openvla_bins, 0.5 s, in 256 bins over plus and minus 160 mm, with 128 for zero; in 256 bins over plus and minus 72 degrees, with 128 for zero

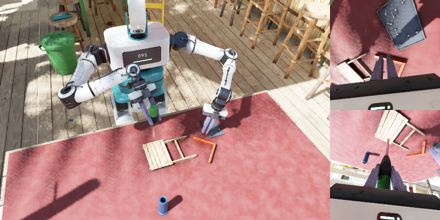R -48 50 1199, 38 90 21, 78 -44 44, 35. L 231 119 1446, -28 78 56, 96 24 14, 11. Base. Camera 1186, 1 -69 -72

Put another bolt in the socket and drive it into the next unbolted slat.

128 128 128 128 128 128 0 170 126 152 135 188 149 22 128 128 128
